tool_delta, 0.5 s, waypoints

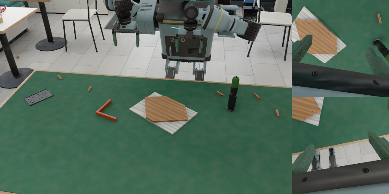R -127 668 1414, 0 100 0, -98 0 18, 110. L 200 691 1368, -1 100 -1, 98 1 -18, 110. Base. Camera 1752, -2 59 81, 100 4 0

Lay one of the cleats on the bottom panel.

R500500500 L500500500 B520421500
